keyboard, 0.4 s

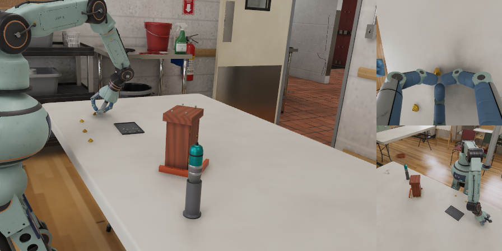R -410 475 1680, -54 83 12, 80 55 -23, 8, tips 0 -11 133, 10 6 133, -10 7 132. Base. Camera 494, 2 29 96, 100 -6 0

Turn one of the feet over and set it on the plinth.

> a3 r5 s2 k5 q1 l14 middle 0 -1 0
